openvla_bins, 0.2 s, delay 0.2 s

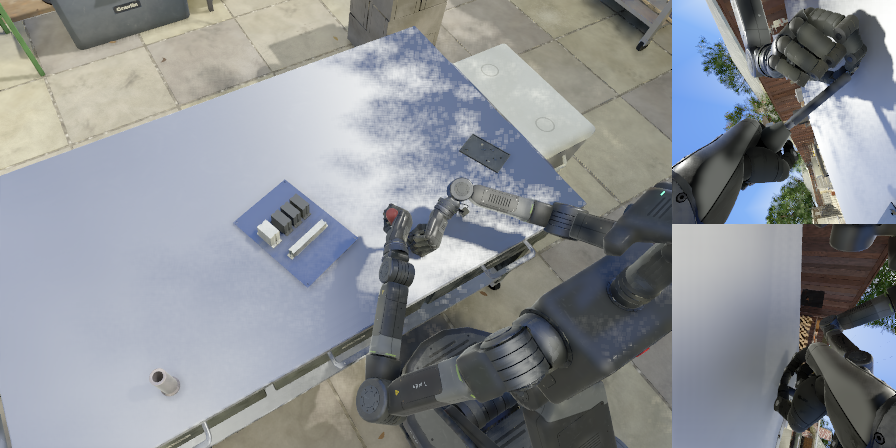R 216 65 1405, -84 35 42, 11 86 -49, 0, tips 18 39 106, 20 51 107, 7 45 63, -10 43 56, -22 41 51. L 132 -36 1325, -54 -54 64, -79 60 -16, 0, tips 35 -62 103, 20 -35 71, 6 -34 71, -9 -30 67, -21 -29 65. Base. Camera 1244, 4 -50 -87

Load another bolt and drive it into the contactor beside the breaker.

128 128 128 128 128 128 0 128 128 128 128 128 128 128 129 127 127 128 127 128 128 128 129 129 127 128 128 128 0 128 128 128 128 128 128 128 128 128 128 128 128 128 128 128 128 128 128
